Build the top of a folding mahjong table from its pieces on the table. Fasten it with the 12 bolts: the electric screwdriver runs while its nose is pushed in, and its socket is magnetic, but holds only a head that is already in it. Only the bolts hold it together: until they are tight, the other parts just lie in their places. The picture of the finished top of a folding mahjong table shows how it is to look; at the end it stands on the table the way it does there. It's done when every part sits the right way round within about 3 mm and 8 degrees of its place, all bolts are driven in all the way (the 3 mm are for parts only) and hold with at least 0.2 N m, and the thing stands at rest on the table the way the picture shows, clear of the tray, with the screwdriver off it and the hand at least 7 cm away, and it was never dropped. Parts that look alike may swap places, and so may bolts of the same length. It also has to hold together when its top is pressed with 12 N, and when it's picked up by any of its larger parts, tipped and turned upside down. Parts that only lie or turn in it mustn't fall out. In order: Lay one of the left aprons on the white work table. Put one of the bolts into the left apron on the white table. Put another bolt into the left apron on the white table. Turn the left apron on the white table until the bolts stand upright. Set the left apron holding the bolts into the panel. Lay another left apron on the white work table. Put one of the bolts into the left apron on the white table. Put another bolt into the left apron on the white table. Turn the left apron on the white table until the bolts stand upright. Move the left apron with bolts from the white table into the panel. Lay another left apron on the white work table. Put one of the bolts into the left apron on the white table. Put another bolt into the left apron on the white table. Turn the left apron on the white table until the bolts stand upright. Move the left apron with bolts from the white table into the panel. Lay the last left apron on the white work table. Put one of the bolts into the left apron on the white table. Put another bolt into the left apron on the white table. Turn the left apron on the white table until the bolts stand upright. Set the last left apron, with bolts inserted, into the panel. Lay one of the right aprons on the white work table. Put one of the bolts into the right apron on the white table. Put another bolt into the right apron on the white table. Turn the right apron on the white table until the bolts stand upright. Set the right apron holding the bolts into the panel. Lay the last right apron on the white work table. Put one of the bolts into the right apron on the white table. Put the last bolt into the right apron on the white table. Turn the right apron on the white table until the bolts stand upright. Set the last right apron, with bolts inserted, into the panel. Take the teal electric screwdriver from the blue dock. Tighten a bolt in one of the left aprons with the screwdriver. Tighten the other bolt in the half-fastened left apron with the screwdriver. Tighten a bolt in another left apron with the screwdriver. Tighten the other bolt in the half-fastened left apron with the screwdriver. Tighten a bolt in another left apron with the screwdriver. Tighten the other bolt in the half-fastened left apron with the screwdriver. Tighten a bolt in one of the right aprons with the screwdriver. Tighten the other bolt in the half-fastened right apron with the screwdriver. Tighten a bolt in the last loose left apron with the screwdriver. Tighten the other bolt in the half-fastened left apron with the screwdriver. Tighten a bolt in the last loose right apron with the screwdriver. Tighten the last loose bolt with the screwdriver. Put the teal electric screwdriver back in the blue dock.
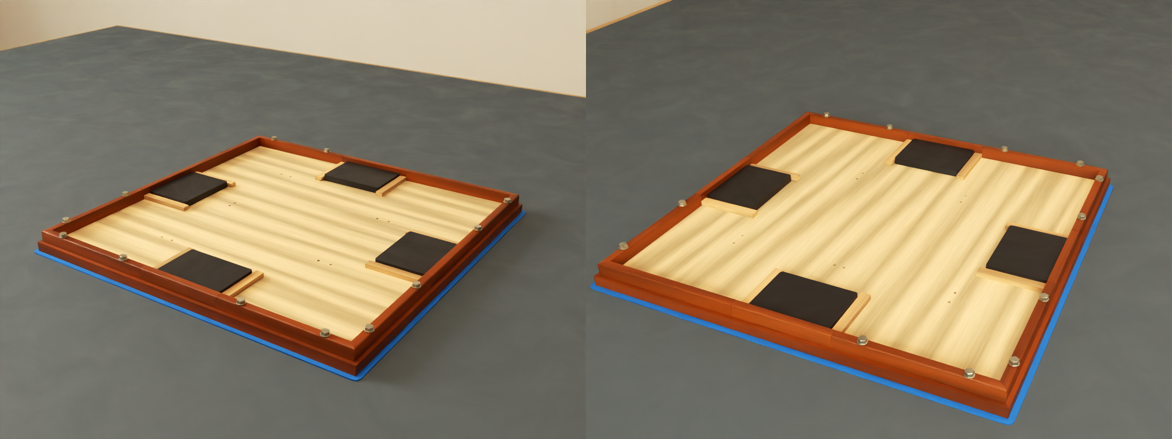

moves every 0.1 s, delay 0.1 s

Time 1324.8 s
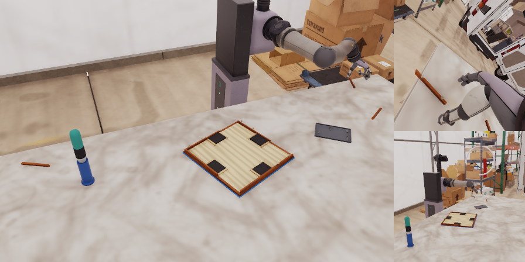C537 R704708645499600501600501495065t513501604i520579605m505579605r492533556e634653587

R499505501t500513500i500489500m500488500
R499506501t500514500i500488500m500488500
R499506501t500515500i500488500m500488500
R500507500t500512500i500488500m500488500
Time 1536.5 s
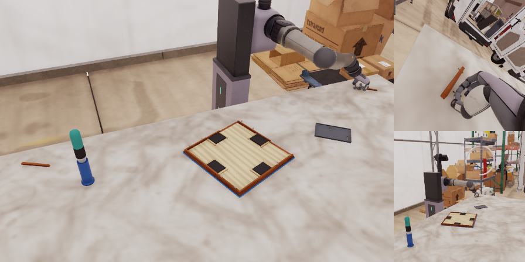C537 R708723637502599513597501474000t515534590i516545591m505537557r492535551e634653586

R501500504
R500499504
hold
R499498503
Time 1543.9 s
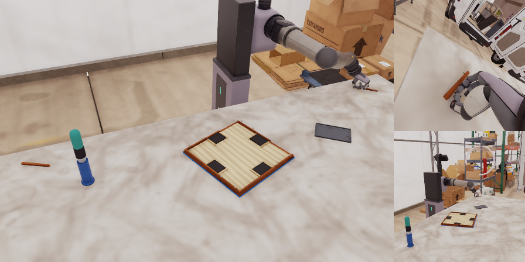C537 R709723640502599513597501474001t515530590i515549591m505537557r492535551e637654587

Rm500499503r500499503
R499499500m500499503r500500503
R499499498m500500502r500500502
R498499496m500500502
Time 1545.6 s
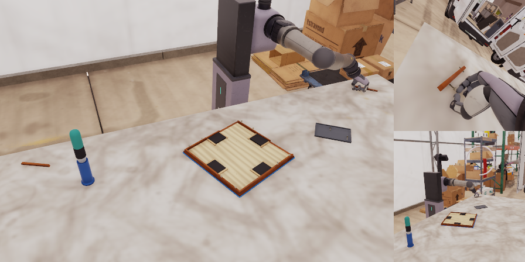C537 R706723636502599513597501474000t515532590i516547591m506536562r492534555e633653585

Ri500496500
Rt500503500
R500499501t500500499i500499499
R500499502t501503498i501496498m500500499r500500499
R501499504m500500497r500500497
R501499505
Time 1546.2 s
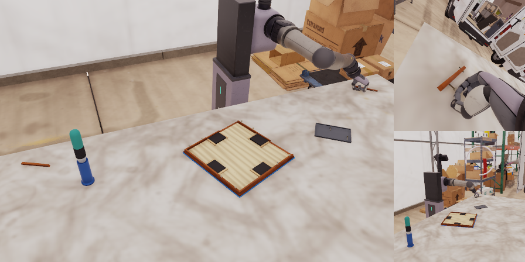C537 R706723636502599513597501474000t515534590i516543592m506536562r492534555e633653585

R502499506t500503499m500500497r500500498
R503499506m500500497r500500498
R503500507r500500498
R503500506m500501498
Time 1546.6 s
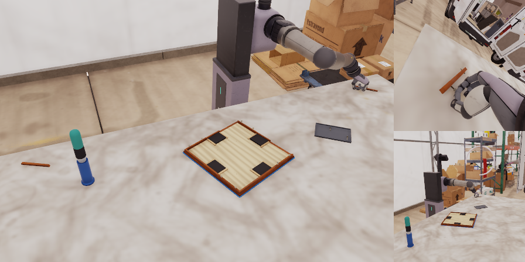C537 R707723637502599513597501474000t515534590i516543592m506536558r492534552e634653586

R502499505r500501499
R501499504r500501499
R501499504
hold
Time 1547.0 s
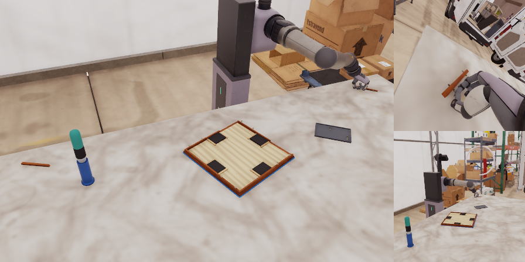C537 R708723639502599513597501474000t514534590i516543592m506537556r492535550e636653587

R499499501
R498499499
hold
R499500499
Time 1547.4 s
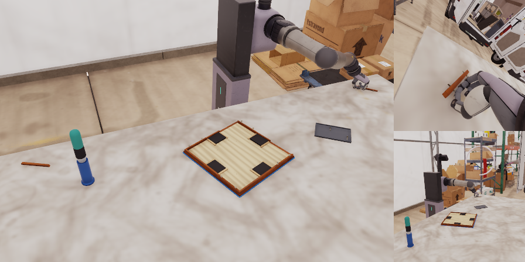C537 R708723639502599513597501474000t514534590i516543592m506537556r492535550e636653587

hold
hold
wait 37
R500497501
R500491501
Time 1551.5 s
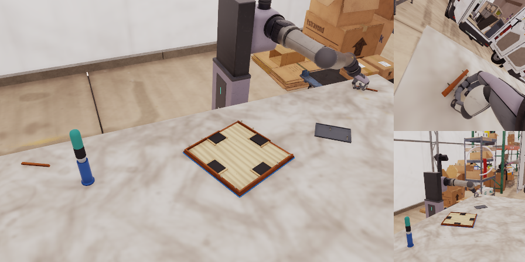C537 R708723639502599513597501474000t514534590i516543592m506537556r492535550e635653587

R500485501499497500500
R503483501499488499500t500499499i499502499m500500502r500500501
R506485501498478499500t500493500i499509500m500500504r500499504
R510491500497467500500t500489502i498512500r500499505
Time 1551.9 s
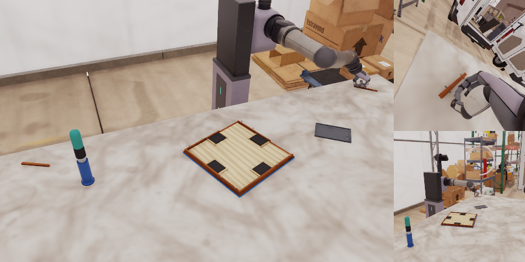C537 R708719639501599512598501482000t514533590i516544591m506537557r492535550e634653586

R512496501496460500500i499510500r500499504
R513499500496457500500t500495500m500500502
R514499500496456499500m500499503r500500501
R514498500497456498500
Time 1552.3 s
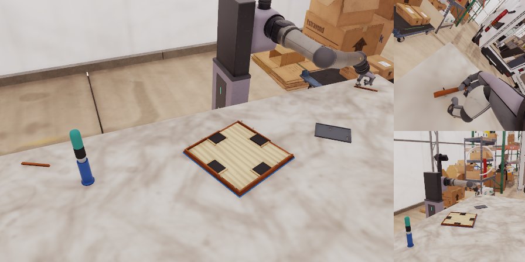C537 R712718639496600508596501528010t514524591i515555591m506537561r492534555e633652586

R514498501497455497500
R513498501498456496500
R512499501498458496500
R510499502499464497500
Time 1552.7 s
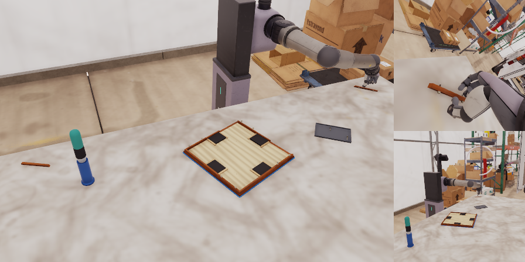C537 R717717639497600503569500572010t514523590i515555591m506536563r492534555e638653588

R507499502499471498500e518506512
R504500502499481498500
R502501501499490499500
hold
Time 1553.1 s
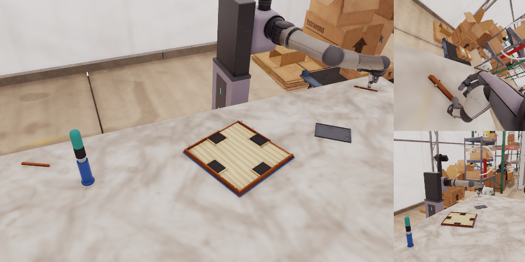C537 R720717639499600502543499590010t514523590i515555591m506536563r492534555e645654593

hold
hold
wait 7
R498501501
R495504501
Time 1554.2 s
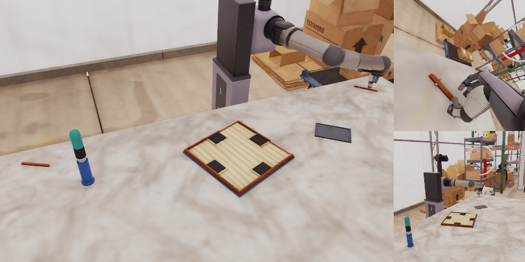C537 R720718639499600501541499591010t514523590i515555591m506536563r492534555e645655593

R493509502500501500500
R494512502
R496513502
R498510502
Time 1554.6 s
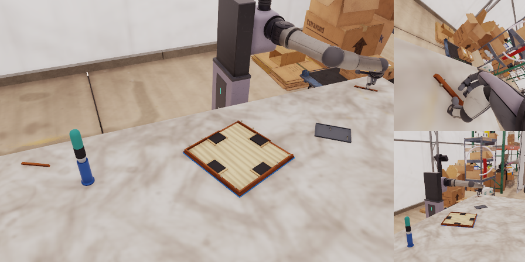C537 R719721640499600501542499591010t514523590i515555591m506536563r492534555e645655593

R499507501
hold
R499501501
R499500501
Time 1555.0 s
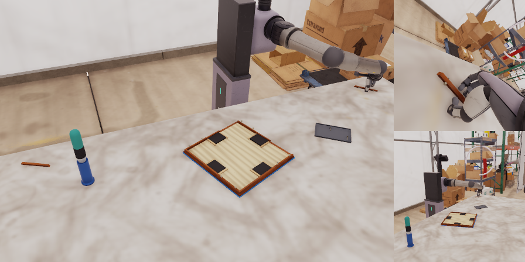C537 R718724640499600501542499591010t514523590i515555591m506536563r492534555e645655593

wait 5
R500500501
R500501501
R500503501
R499504500
hold
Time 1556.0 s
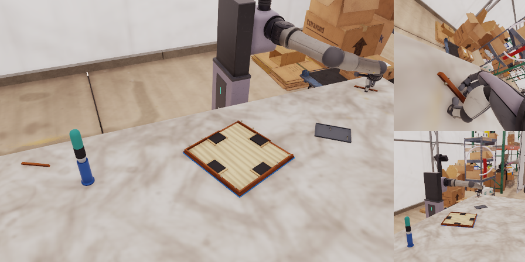C537 R718724640499600502542499591010t514523590i515555591m506536563r492534555e645656593

R499503500i499501501
Rt500499501
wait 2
Ri499501502
hold
Re502496501
Ri499502502
R500503500t500499502
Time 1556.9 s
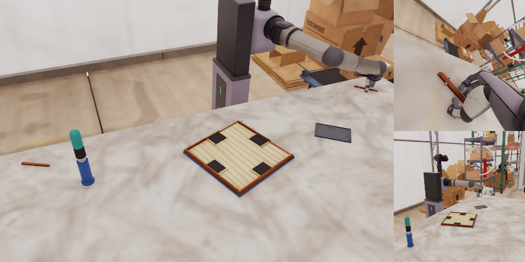C537 R718724640499600502542499591010t514523590i515555591m506536563r492534555e645655594

R500502500t500501500i500500501
Rt500503499i500497499m500500499r500500499
Rt501506498i501495498m500500497r500500497
Rt501506498i501494498
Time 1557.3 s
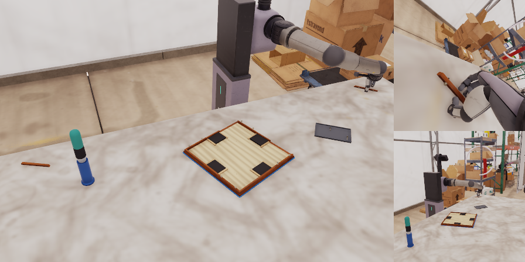C537 R719724640499600502542499591006t514526589i515552590m506536561r492534554e646655594

R499502500t501505499m500500497
Ri500497499m500500497r500500498
Rt500503500r500500498
Ri500497500m500500497r500500498
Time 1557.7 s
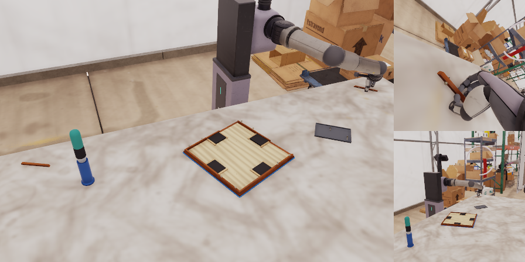C537 R719724640499600501542499591001t515529588i515549589m506536558r492534552e646655594

R499502501t500503499r500500498
Rt500504499i500496499m500500497r500500498
Ri501496499r500500498
Rm500501498r500501498
